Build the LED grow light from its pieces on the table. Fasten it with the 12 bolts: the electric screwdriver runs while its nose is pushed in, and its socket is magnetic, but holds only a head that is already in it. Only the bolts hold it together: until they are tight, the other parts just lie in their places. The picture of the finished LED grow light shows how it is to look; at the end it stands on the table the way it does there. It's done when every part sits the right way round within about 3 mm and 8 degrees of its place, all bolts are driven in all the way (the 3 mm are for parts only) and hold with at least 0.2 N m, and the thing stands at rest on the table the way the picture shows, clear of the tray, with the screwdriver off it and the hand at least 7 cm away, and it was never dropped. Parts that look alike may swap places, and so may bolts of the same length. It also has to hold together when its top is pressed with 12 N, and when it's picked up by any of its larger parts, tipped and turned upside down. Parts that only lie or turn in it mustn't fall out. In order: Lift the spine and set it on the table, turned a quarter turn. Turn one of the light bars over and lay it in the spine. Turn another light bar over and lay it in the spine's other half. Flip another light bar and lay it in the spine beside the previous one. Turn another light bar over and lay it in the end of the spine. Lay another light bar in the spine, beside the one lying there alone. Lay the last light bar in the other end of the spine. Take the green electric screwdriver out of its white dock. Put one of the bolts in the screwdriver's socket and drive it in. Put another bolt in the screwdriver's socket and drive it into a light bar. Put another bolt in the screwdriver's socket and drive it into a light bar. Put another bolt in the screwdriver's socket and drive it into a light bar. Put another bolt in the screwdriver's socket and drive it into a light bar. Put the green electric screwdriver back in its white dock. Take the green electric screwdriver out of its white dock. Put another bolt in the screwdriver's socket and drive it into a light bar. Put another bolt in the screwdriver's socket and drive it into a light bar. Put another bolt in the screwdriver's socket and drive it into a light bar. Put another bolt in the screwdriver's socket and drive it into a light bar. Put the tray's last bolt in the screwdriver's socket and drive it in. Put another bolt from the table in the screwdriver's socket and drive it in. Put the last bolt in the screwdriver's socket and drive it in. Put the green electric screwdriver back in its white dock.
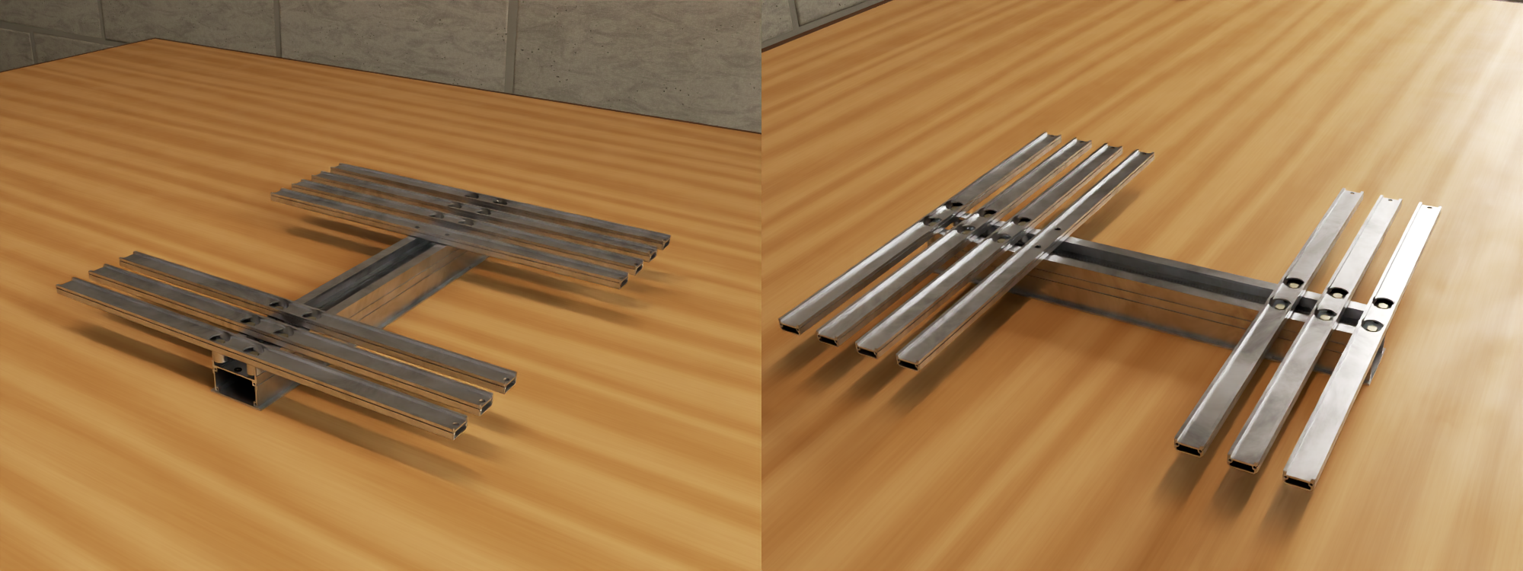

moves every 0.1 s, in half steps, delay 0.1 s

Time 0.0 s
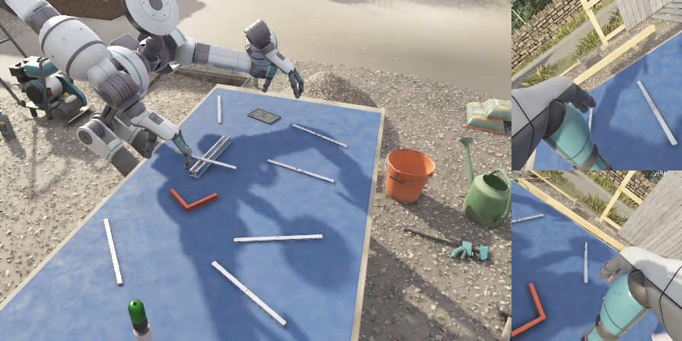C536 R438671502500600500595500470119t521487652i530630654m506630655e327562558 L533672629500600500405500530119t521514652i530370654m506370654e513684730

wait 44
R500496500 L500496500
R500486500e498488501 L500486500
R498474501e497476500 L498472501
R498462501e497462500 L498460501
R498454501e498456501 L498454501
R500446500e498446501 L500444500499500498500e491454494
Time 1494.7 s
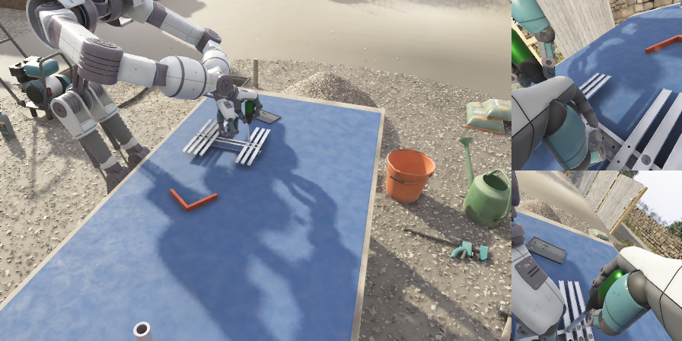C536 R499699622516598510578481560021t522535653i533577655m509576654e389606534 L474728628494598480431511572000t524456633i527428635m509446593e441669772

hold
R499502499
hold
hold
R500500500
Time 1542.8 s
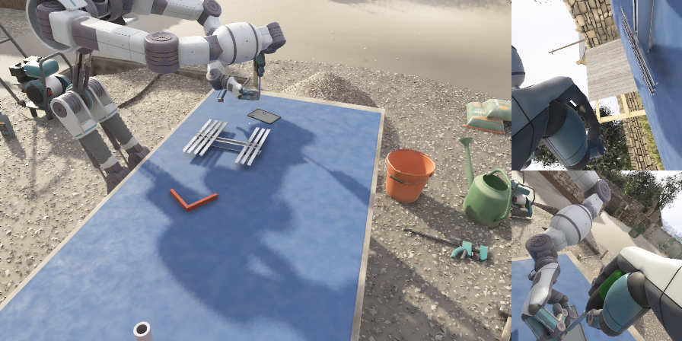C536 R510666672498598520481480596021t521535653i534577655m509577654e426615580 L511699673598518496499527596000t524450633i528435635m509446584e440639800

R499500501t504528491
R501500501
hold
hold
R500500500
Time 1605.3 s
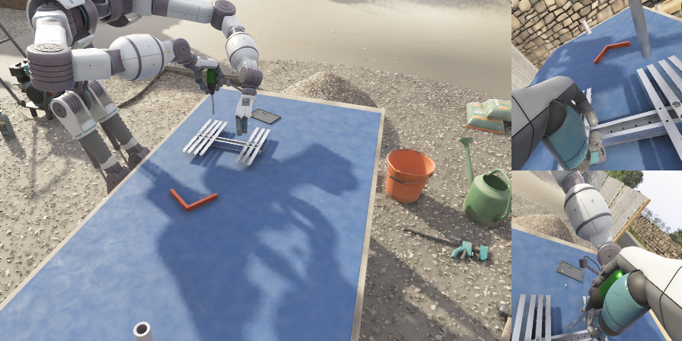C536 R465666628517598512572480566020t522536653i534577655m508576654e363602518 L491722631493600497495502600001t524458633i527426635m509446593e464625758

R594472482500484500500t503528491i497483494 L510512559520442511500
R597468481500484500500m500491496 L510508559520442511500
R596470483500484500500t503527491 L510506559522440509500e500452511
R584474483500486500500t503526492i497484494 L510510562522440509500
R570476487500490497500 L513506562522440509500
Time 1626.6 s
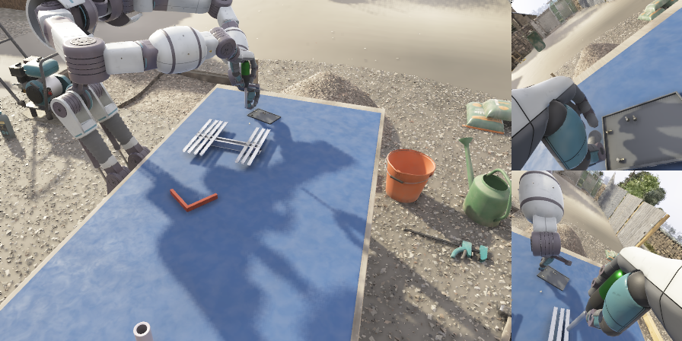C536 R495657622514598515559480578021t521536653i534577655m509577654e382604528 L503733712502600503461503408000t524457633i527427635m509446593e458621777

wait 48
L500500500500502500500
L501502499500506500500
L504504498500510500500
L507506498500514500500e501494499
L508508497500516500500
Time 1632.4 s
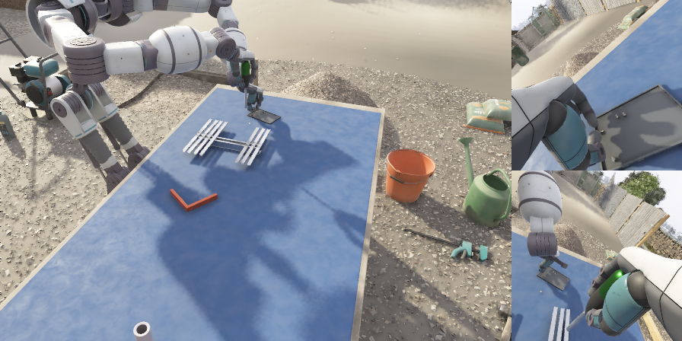C536 R495657622514598515559480578021t521536653i534577655m509576654e382604528 L506736711502600503444503417000t524457633i527427635m509446593e458621777

L504510498
L503510500500504500500
L500508500499502499500
L500506500
hold
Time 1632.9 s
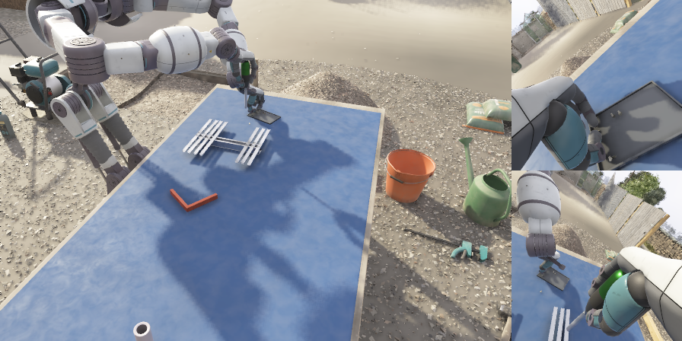C536 R495657622514598515559480578021t521536653i534577655m509576654e382604528 L506739711502600503440503420000t524457633i527427635m509446593e458621777

L500504500
hold
L499504499
L499504499
Le503496494
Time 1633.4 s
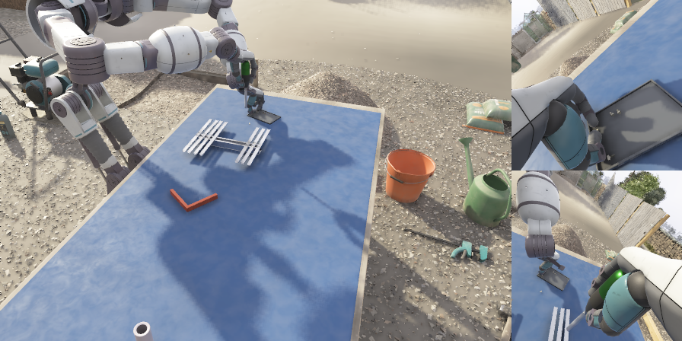C536 R495657622514598515559480578021t521536653i534577655m509576654e382604528 L506739711502600503440503420000t524457633i527428635m509446593e458622777

L500500500
Le499502501
Li499499500
hold
hold
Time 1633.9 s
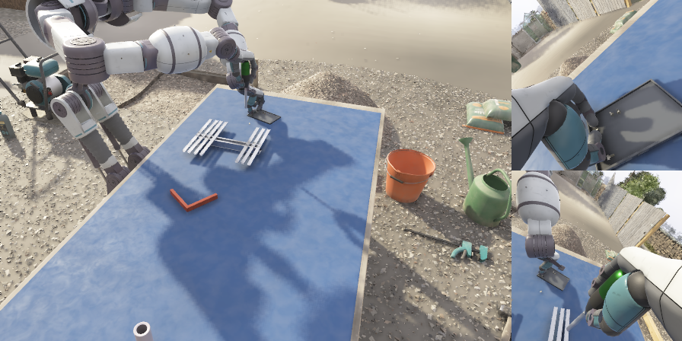C536 R495657622514598515559480578021t521536653i534577655m509576654e382603528 L506739711502600503440503420000t524457633i527427635m509445593e458622777

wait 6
L500502500t500498500i500502500
Lt500495500i500505500
hold
Lt500496500i500504500
Lt500497500i500504500
Lt501500500i500500501
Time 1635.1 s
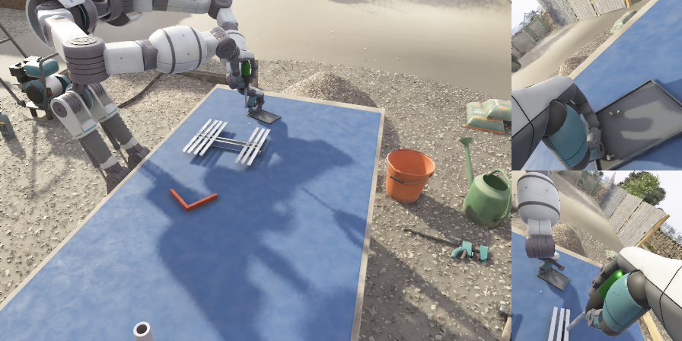C536 R495657622514598515559480578021t521536653i534577655m509576654e382603529 L506739711502600502440503420000t524451633i528433635m509446593e458622777

Lt500499499i500501500m500500498
Lm500500496
hold
Li500501500m500500496
hold
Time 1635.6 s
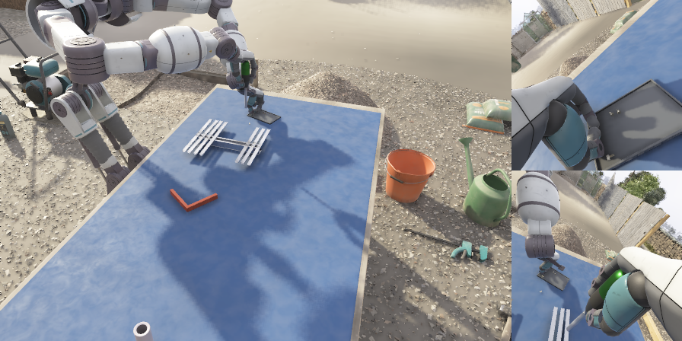C536 R495657622514598515559480578021t521536653i534577655m509576654e382603529 L506739711502600502440503420000t524451633i528434635m509445588e458622777

Lm500500498
hold
Lm500500499
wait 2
Lt500498499i500502499
Lt501496498i501503498m500500498
Lt501498499i501502499m500500497
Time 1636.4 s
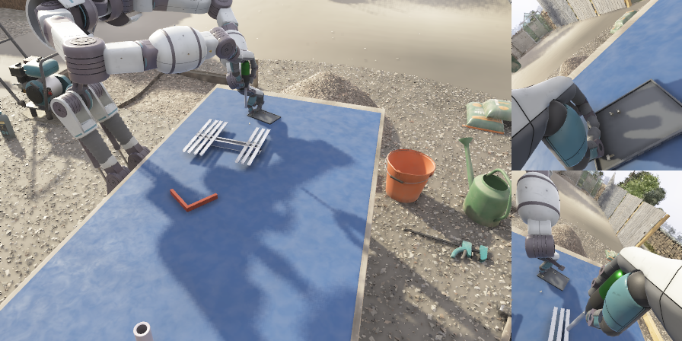C536 R495657622514598515559480578021t521536653i534577655m509576654e382603528 L506739711502600502440503420000t524450632i528434634m509445585e458622777

L499498501m500500498
hold
L501494501
L500494500
L500492500
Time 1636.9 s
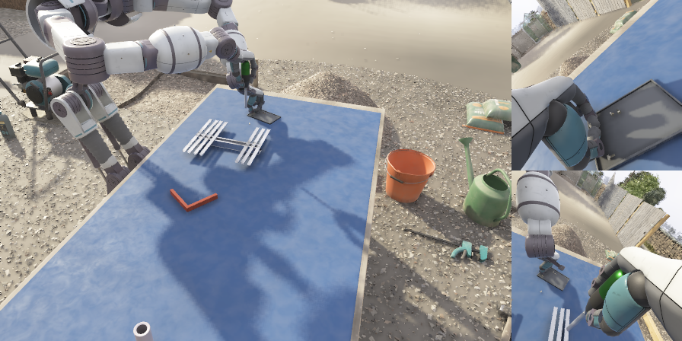C536 R495657622514598515559480578021t521536653i534577655m509576654e382603528 L506738711502600502440503420000t524450632i529434634m509445583e458622777

L500492500
L501490501
L500488500m500500501
hold
hold
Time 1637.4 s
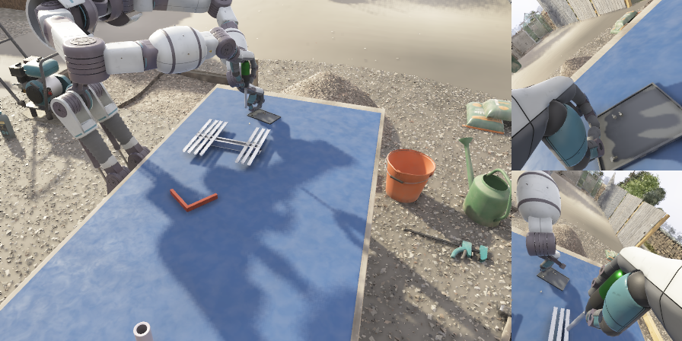C536 R495657622514598515559480578021t521536653i534577655m509576654e382603528 L507736711502600502440503420000t524450632i529434634m509445584e458621778

hold
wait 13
L500498500
L500494500
L500488500
L500480500500502500500
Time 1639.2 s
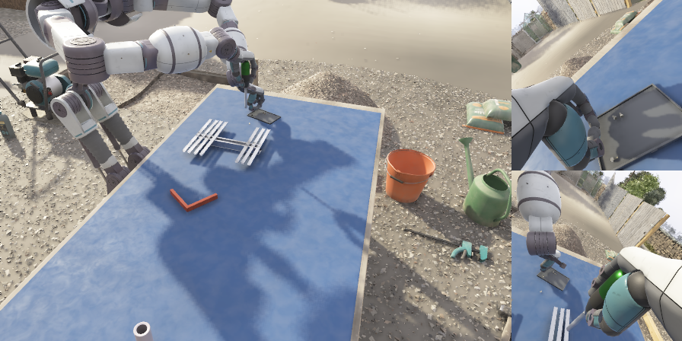C536 R496657622514598515559480578021t521536653i534577655m509576654e382603528 L507735711502600503440503420000t524450632i529434634m509445584e458620778

L500470497500504500500
L500464494500512503500
L501462490499522507500e496468516
L504466487498534511500
L507468481498544514500
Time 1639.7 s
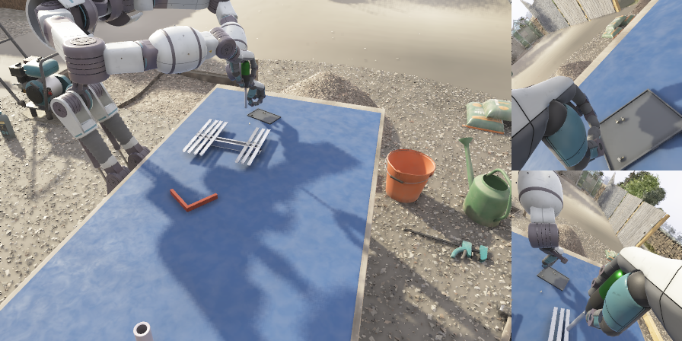C536 R495657622514598515559480578021t521536653i534577655m509576654e382603528 L507726708497600502426499432000t524450632i529434634m509445584e457614782

L505474477498552517500e489470526
L508476474496558519500
L508478474495560520500e489470523
L508480474493560519500
L508478471493560519500
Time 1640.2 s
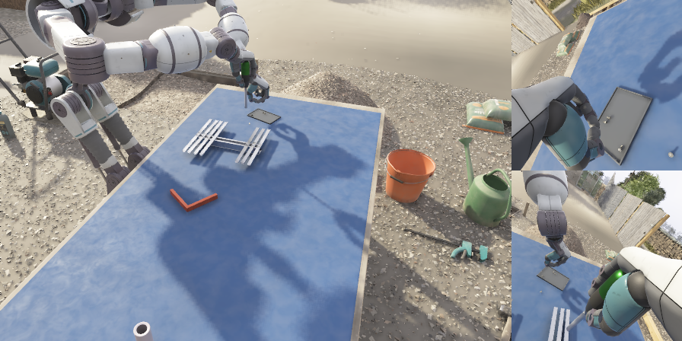C536 R495657622514598515559480578021t521536653i534577655m509576654e382603528 L508721702482598505404484477000t524450632i529434634m509445584e454607787

L506480473493560519500e495476511
L508478471493560519500
L508478471495558517500
L509478470496558516500
L506480470496558513500e508486486
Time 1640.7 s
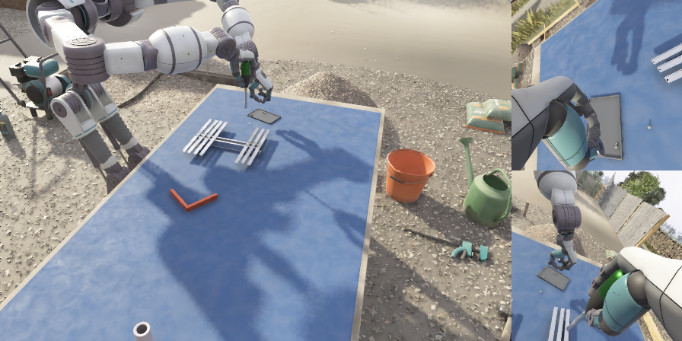C536 R495657622514598515559480578021t521536653i534577655m509576654e382604528 L509715695472595514409469527000t524450632i529434634m509445584e454603787

R502498504500496500500 L503480470499554504500
R505496510500492500500 L502478472503548491500
R508492521500486500500 L496480472506540476500
R512492531500480500500 L494480475507536463500
R517494541500470500500 L492482476506532453500
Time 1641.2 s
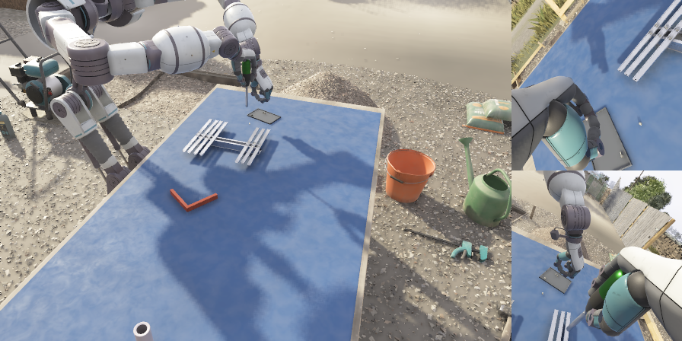C536 R497657626513598516552480583021t521536653i534577655m509576654e386606531 L510711689492596526420478557000t524450632i529434634m509445584e455600786

R523492546500464500500e557518545 L494484478507532449500e493506513
R523492552500462500500 L492488479507530446500t501498499
R523490554500460500500 L491486478508530445500
R523492554500460500500 L489490479508530445500i499501500
R524492556499460501500e570510571 L492488479507532443500e493538510
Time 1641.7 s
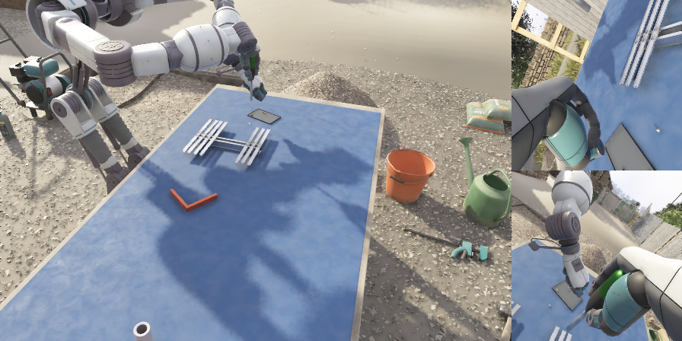C536 R503655640506598520518479596021t521536653i534577655m509576654e401612544 L510706682547584526438510578000t525450632i528434635m509445584e453605789

R524490556499460501500 L494490480507532443500i500501500
R522492559499460501500 L494492480508530445500t500497499
R522494562500464500500e562500583 L495492482508530445500
R520496566500470500500 L497492483507530443500t500498499i500502499e482564519
R518500574499476499500 L498494484507530446500t500497499i500503498m500500499
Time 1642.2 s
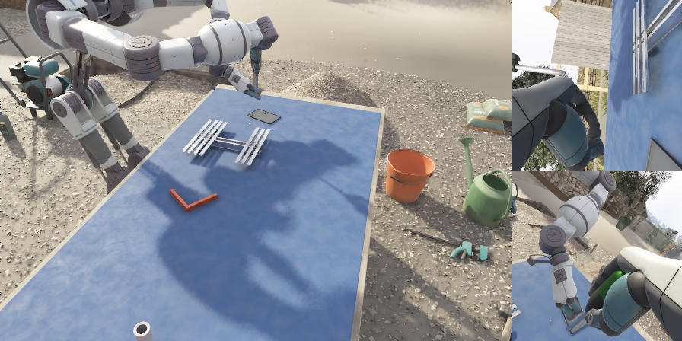C536 R508653655500598521487479597021t521536653i534577655m509576654e417612564 L511701676585550513471527592000t525450632i528434635m509445584e451616791

R514510582497482500500 L500498489508530447500m500500498
R511514579e534502563 L502494489506526453500t500496498i501504498m500500497
R508518565500498500500 L501498490505522463500i501505498m500499497
R503520544 L500500492503516473500m500499497
R501516525 L500500494502510483500t501496498
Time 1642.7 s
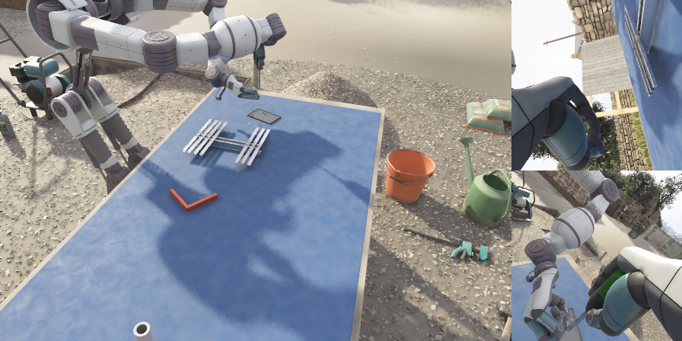C536 R510658671498598520481480596021t521536653i534577655m509576654e425615579 L511699673598521498496528596000t524449632i528436635m509444580e449625793

R502512510
R502506504 L500498500500500497500m500500499
L500500500
R499500501
hold
